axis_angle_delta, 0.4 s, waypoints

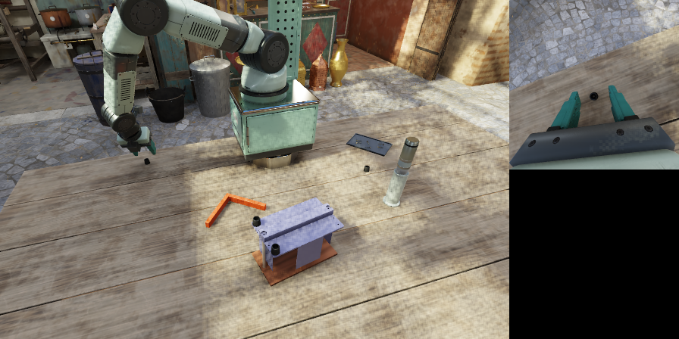R -75 -456 58, -49 10 -86, 19 98 0, 53. Camera 873 -291 618, -77 20 -60, 27 96 -3

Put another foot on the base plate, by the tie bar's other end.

position: 0.0 0.0 -0.1; rotation: -0.04 0.06 -1.00 0.2; gripper: 4.7
